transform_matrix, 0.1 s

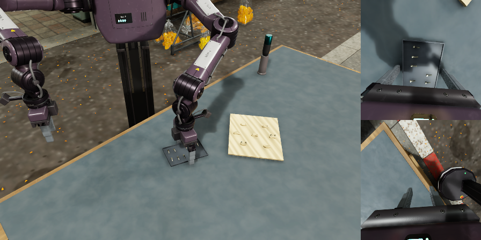R 504 -332 155, 0 0 -100, -100 0 0, 44. L 550 108 12, 0 0 -100, 99 14 0, 110. Base. Camera 1271 -79 772, -75 18 -64, 24 97 -1
right matrix: -0.001 -1.000 0.001 0.504 -1.000 0.001 0.003 -0.332 -0.003 -0.001 -1.000 0.155; gripper: 0.044
left matrix: -0.144 0.990 -0.003 0.550 0.990 0.144 0.002 0.108 0.002 -0.002 -1.000 0.012; gripper: 0.110
base: 0.000 0.000 0.000

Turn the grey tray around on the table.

right matrix: -0.002 -1.000 0.001 0.504 -1.000 0.002 0.003 -0.332 -0.003 -0.001 -1.000 0.155
left matrix: -0.144 0.990 -0.003 0.549 0.990 0.144 0.001 0.109 0.001 -0.003 -1.000 0.019
